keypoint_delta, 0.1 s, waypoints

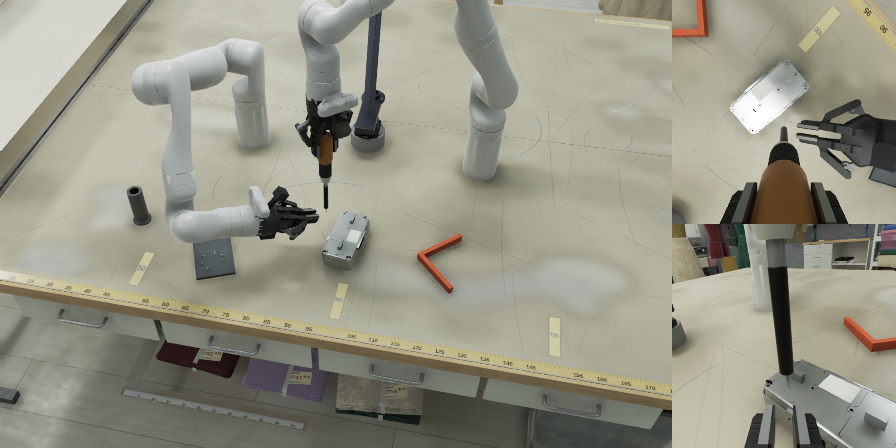R -81 1226 1206, 85 33 41, 41 8 -91, 12. L -35 1016 1223, 0 100 0, -86 0 -50, 36. Camera 1328, -1 72 69, 100 1 0

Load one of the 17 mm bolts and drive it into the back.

R568460497471576468456584464 L540525545531500518469500482
